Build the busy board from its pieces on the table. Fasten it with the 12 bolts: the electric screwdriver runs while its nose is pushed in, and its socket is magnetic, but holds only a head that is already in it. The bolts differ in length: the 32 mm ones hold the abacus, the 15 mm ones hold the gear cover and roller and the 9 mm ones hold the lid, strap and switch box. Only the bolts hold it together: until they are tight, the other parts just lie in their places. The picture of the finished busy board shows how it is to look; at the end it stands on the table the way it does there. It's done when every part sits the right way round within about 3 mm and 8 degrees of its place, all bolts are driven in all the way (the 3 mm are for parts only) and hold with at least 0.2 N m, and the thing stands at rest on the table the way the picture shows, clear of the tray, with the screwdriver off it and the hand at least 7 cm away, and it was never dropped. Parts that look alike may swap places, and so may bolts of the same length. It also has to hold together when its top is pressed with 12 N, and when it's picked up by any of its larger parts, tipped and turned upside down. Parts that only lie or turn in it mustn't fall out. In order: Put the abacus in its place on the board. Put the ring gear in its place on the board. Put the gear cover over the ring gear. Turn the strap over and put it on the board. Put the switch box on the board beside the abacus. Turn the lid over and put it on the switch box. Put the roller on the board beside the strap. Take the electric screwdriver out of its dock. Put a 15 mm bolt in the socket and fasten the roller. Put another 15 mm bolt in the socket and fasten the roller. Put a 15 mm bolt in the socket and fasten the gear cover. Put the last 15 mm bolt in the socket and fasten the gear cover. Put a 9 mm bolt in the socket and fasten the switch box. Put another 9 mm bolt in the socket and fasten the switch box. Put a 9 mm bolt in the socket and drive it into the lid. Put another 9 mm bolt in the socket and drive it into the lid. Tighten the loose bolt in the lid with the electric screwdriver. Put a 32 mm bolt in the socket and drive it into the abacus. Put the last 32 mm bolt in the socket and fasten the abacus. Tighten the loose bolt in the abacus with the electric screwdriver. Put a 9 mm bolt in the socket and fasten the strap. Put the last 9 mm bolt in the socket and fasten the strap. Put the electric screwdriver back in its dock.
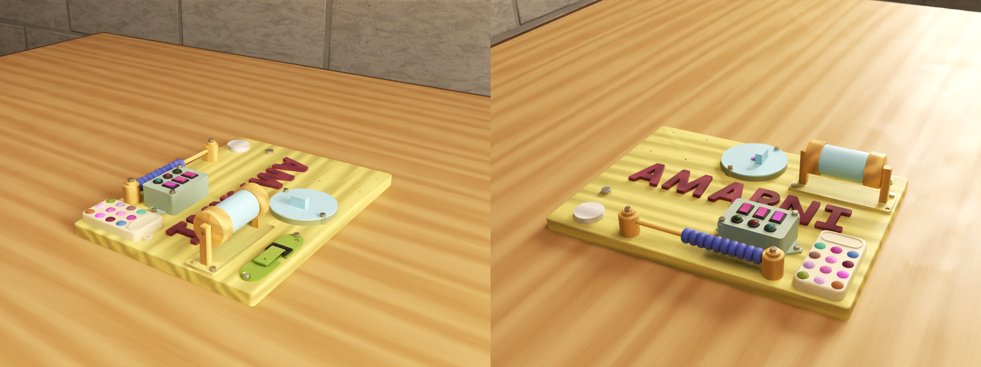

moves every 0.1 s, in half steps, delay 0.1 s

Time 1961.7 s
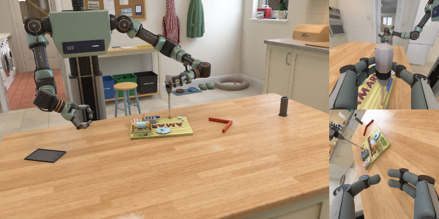C520 R407631570577558527480562424014t500484630i512515631m488515631e337603630 L503604627415516450449501586027t500522644i512478646m488478646e503570713

hold
hold
hold
hold
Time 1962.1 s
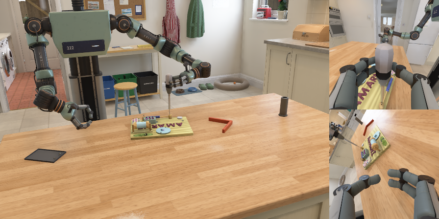C520 R407631570577558527480562424014t500484630i512515631m488515631e337603630 L503604627415516450449501586027t500522644i512478646m488478646e503570712

hold
hold
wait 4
L498492501
L499488504
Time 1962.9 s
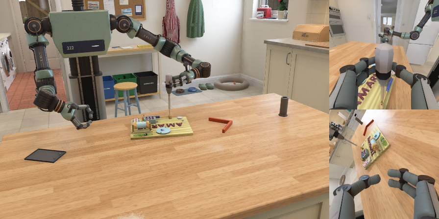C520 R407631570577558527480562424014t500484630i512515631m488515631e337603630 L503604627415516450449501586027t500522644i512478646m488478646e503570713

L501486504
L501488504
hold
L498494501
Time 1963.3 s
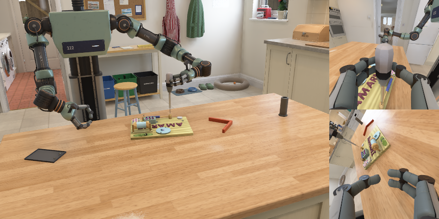C520 R407631570577558527480562424014t500484630i512515631m488515631e337603630 L503602627415516450449501586027t500522644i512478646m488478646e504568713

hold
hold
hold
hold
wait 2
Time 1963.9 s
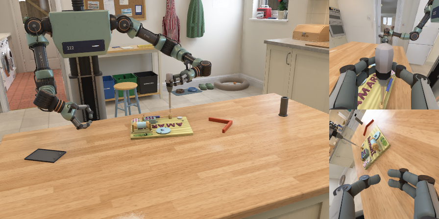C520 R407631570577558527480562424014t500484630i512515631m488515631e336603630 L503602627415516450449501586027t500522644i512478646m488478646e504568713

hold
hold
hold
hold
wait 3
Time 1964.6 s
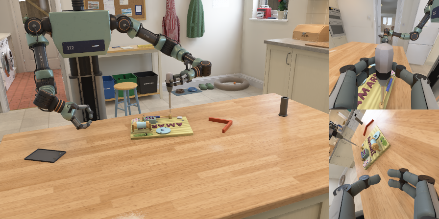C520 R407631570577558527480562424014t500484630i512515631m488515631e336603630 L503602627415516450449501586027t500522644i512478646m488478646e504568713

hold
hold
hold
hold
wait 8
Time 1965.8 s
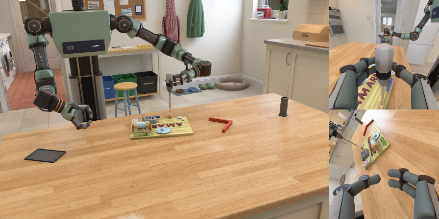C520 R407631570577558527480562424014t500484630i512515631m488515631e336603630 L503602627415516450449501586027t500522644i512478646m488478646e504568713

hold
hold
hold
hold
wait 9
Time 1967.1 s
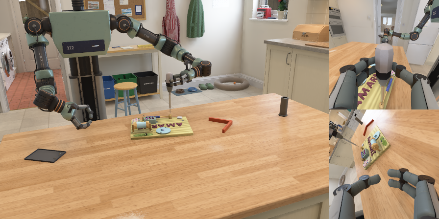C520 R407631570577558527480562424014t500484630i512515631m488515631e336603630 L503602627415516450449501586027t500522644i512478646m488478646e504568713

hold
hold
hold
hold
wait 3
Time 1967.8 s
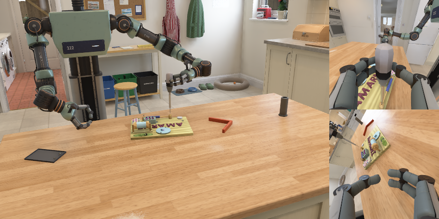C520 R407631570577558527480562424014t500484630i512515631m488515631e336603630 L503602627415516450449501586027t500522644i512478646m488478646e504568713

hold
hold
hold
hold
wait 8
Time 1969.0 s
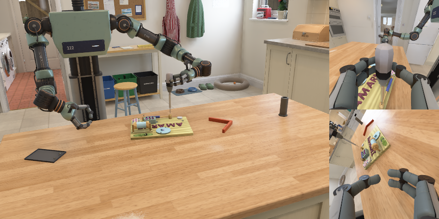C520 R407631570577558527480562424014t500484630i512515631m488515631e336603630 L503602627415516450449501586027t500522644i512478646m488478646e504568713

hold
hold
hold
hold
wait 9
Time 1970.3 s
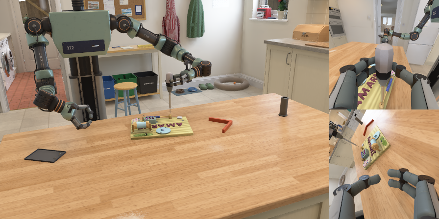C520 R407631570577558527480562424014t500484630i512515631m488515631e336603630 L503602627415516450449501586027t500522644i512478646m488478646e504568713

hold
hold
hold
hold
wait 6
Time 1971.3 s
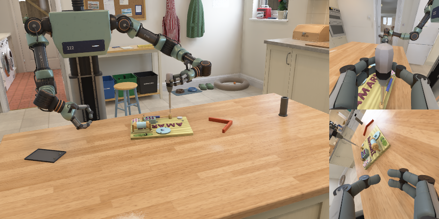C520 R407631570577558527480562424014t500484630i512515631m488515631e336603630 L503602627415516450449501586027t500522644i512478646m488478646e504568713

hold
hold
hold
hold
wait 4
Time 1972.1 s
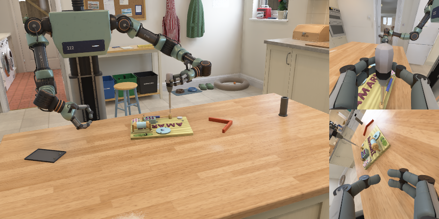C520 R407631570577558527480562424014t500484630i512515631m488515631e336603630 L503602627415516450449501586027t500522644i512478646m488478646e504568713

hold
hold
hold
hold
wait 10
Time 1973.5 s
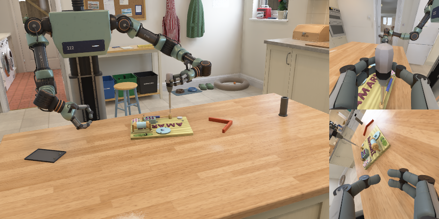C520 R407631570577558527480562424014t500484630i512515631m488515631e336603630 L503602627415516450449501586027t500522644i512478646m488478646e504568713

hold
hold
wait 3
L498498501
hold
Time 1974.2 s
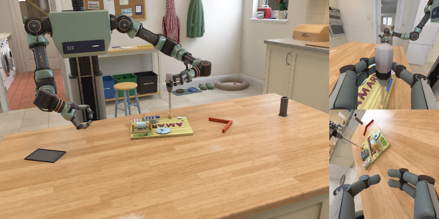C520 R407631570577558527480562424014t500484630i512515631m488515631e336603630 L503602627415516450449501586027t500522644i512478646m488478646e504568713

L498500501
hold
L495500503
L495500503
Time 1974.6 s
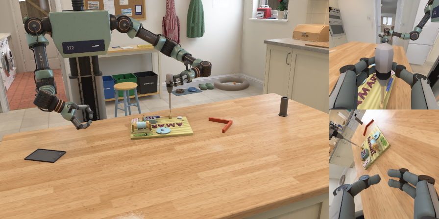C520 R407631570577558527480562424014t500484630i512515631m488515631e336603630 L504603627415516450449501586027t500522644i512478646m488478646e504569713

L498500501
L498500501
L498500501
L498500501
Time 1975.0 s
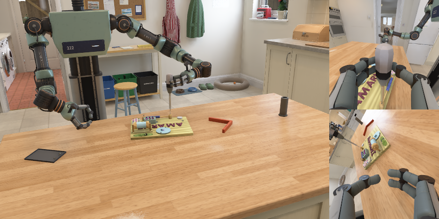C520 R407631570577558527480562424014t500484630i512515631m488515631e336603630 L503603627415516450449501586027t500522644i512478646m488478646e503569712

L498500501
hold
hold
L496500501
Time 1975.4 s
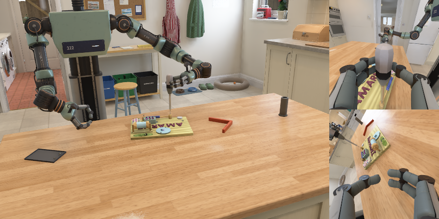C520 R407631570577558527480562424014t500484630i512515631m488515631e336603630 L504604627415516450449501586027t500522644i512478646m488478646e503570712

L496504501
L497506503
L497506503
L498506501
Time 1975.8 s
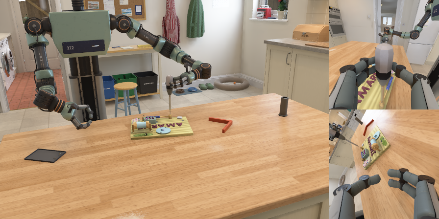C520 R407631570577558527480562424014t500484630i512515631m488515631e337603630 L503606627415516450449501586027t500522644i512478646m488478646e502571712

L498504501
L498504501
L495504503
L495506503
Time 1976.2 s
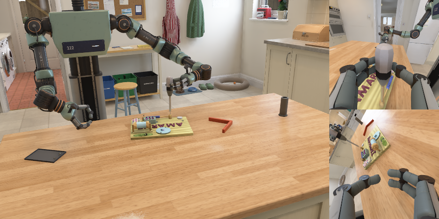C520 R407631570577558527480562424014t500484630i512515631m488515631e337603630 L503608627415516450449501586027t500522644i512478646m488478646e502572710

L498506501
L498502501
L498500501
L498500501
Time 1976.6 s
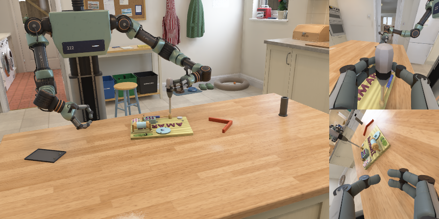C520 R407631570577558527480562424014t500484630i512515631m488515631e336603630 L503609627415516450449501586027t500522644i512478646m488478646e501574710

L498500501
L498500501
hold
L498496501
